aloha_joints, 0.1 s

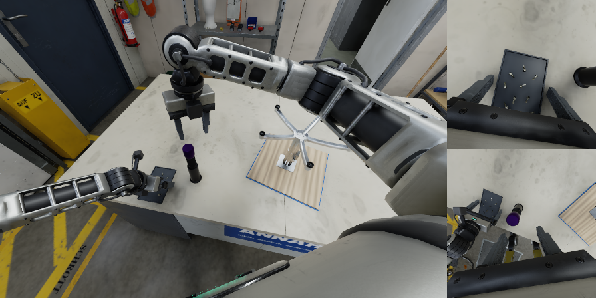R joints 77 20 -72 91 -101 101 61, 454 -45 265, -1 5 -100, 12 -99 -5, 60. L joints 63 37 -105 90 -139 39 50, 486 127 16, 42 -23 -88, -49 -87 0, 110. Torso joints 473. Base. Head -18 50. Camera 113 -23 582, 61 -20 -77, -31 -95 0
[1.095, 0.647, -1.826, 1.570, -2.431, 0.677, 0.869, 1.00, 1.348, 0.356, -1.255, 1.592, -1.755, 1.760, 1.061, 0.55, 0.473, 0.000, 0.000, 0.000, -0.314, 0.873]

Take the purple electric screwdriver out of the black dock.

[1.095, 0.646, -1.826, 1.570, -2.431, 0.678, 0.869, 1.00, 1.358, 0.248, -1.314, 1.485, -1.796, 1.754, 1.181, 0.55, 0.473, 0.000, 0.000, 0.000, -0.313, 0.873]
